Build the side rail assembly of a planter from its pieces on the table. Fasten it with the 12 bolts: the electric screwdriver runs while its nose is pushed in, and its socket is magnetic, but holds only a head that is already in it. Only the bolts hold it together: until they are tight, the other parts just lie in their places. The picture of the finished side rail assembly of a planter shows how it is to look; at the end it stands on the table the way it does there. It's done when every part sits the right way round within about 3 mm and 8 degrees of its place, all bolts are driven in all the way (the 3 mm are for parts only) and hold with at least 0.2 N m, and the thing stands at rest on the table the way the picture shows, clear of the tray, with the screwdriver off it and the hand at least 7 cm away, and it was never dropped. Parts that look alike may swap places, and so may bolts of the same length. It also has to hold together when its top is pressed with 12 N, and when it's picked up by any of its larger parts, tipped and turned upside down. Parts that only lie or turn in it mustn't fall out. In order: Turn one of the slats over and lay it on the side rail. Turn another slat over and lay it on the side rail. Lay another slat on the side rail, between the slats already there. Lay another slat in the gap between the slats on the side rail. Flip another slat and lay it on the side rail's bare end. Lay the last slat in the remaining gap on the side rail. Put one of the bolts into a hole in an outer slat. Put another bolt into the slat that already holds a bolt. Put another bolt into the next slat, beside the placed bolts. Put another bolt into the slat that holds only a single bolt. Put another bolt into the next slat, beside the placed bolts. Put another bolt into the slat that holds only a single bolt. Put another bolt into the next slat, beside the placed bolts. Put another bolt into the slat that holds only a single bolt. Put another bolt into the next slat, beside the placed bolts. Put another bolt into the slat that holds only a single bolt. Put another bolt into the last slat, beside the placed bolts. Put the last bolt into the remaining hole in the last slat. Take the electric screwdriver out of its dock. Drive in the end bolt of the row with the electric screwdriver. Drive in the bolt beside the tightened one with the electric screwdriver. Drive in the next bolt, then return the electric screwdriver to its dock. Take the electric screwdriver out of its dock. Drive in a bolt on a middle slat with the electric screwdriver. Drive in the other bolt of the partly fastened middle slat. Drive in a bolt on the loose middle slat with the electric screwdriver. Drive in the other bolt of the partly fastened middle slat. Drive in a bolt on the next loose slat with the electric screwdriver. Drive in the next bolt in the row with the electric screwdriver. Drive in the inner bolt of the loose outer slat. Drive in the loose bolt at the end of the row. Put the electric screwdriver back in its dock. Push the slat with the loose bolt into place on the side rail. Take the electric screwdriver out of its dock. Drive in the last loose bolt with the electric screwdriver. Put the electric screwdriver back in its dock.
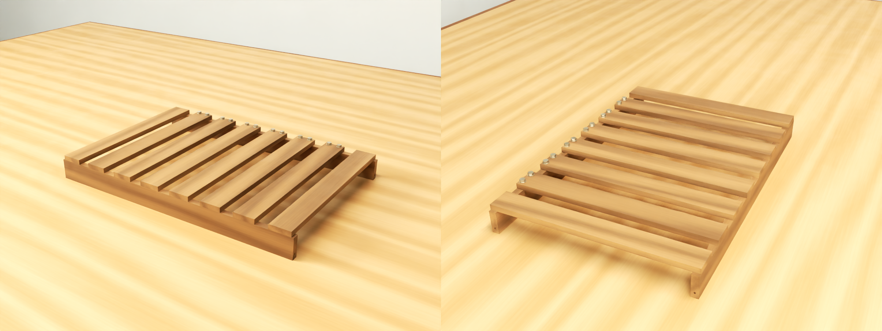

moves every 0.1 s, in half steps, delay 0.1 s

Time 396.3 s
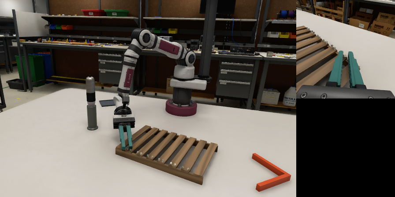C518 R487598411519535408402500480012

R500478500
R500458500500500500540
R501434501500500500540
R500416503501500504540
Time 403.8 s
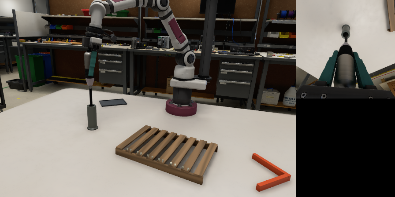C518 R445544465484598490554500416036

R559488448500470500500
R571494435501462499500
R578502431501458499500
R580508429499458499500
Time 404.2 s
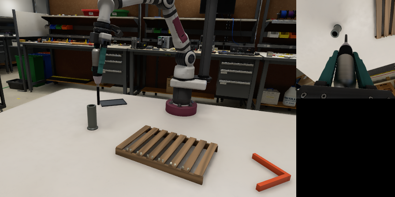C518 R460544452487598487574501433036

R578510428499458499500
R579508427500458497500
R578504428500458497500
R577504430499458499500
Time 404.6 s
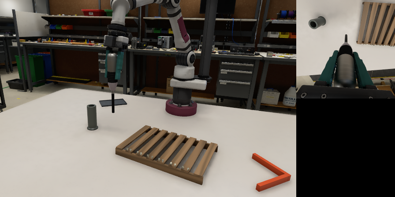C518 R475545438492599485590501456036

R575508431499458499500
R574510432499458499500
R577512432499458499500
R577512430499458499500
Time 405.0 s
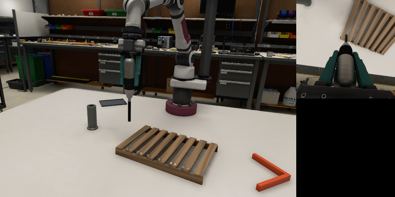C518 R492548423497599483599500487036

R577512427499458499500
R578512425497460500500
R581514428497460500500
R582516429497458497500
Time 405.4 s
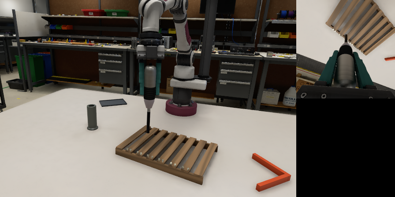C518 R509551407503599484598500518036

R580518432497458497500
R575518434496460499500
R570518440496464499500
R560520447497468500500
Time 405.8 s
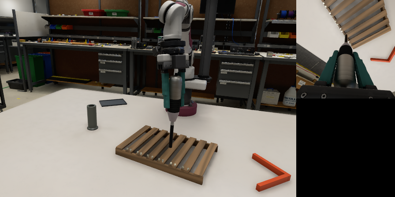C518 R526555393509598485588500547036

R547522457497474500500
R535522467499482499500
R519520480499488499500
R507516490
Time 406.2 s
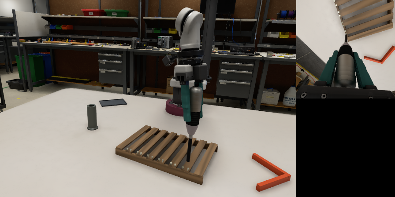C518 R536560385511598486578500562036

R501508496
hold
hold
hold
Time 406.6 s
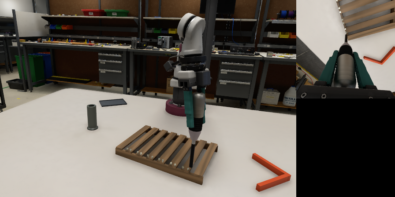C518 R537562384512598485578500563036

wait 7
R496502504
R493506510
R495506511
R497506509
